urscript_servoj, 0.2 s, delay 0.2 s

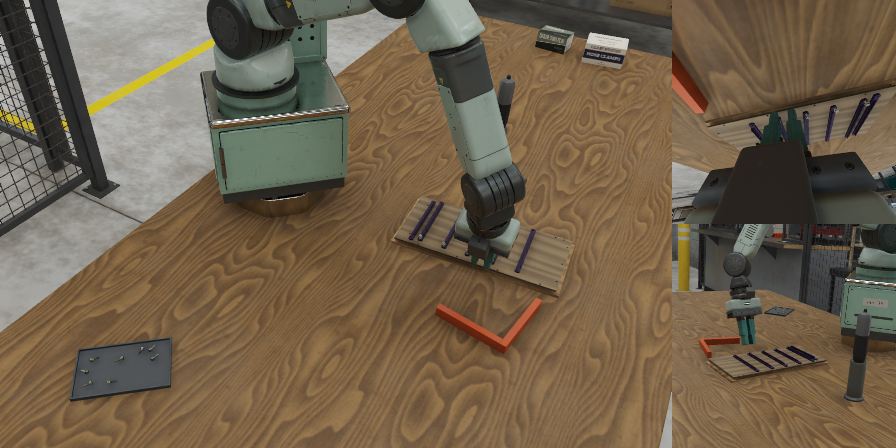R joints -33 59 3 96 31 35 51, 347 311 48, -28 22 -94, -68 -73 3, 12. Camera 1068 -147 809, -74 19 -65, 24 97 1
servoj([-0.5803, 1.0318, 0.0557, 1.6800, 0.5398, 0.6051, 0.8982])
rq_move(222)

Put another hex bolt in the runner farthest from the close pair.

servoj([-0.6559, 0.9356, -0.1433, 1.8444, 0.4913, 0.5612, 1.0609])
